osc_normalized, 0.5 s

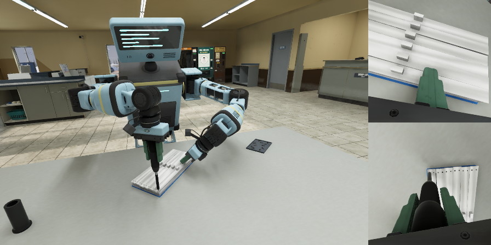R 612 -57 164, 1 1 -100, -59 -81 -2, 34. L 472 78 45, -46 -54 -70, -77 64 0, 0. Base. Camera 1173 -84 474, -92 23 -32, 25 97 -4

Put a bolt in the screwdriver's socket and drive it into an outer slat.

[0.015, -0.009, -0.002, 0.000, 0.000, 0.000, 1.00, 0.000, 0.000, 0.000, 0.000, 0.000, 0.000, 1.00, 0.000, 0.000, 0.000]
